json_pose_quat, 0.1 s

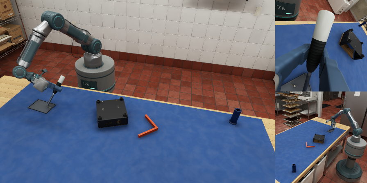R 513 -23 107, -36 70 -62, 65 66 37, 26. Base. Camera 1429 695 884, -79 -17 -59, -23 97 3
{"arm": {"position": [0.513, -0.023, 0.107], "rotation": [0.308, -0.270, -0.858, -0.310], "gripper": 0.026}, "base": [0.000, 0.000, 0.000]}

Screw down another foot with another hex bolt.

{"arm": {"position": [0.495, -0.039, 0.096], "rotation": [0.288, -0.167, -0.908, -0.252], "gripper": 0.000}}
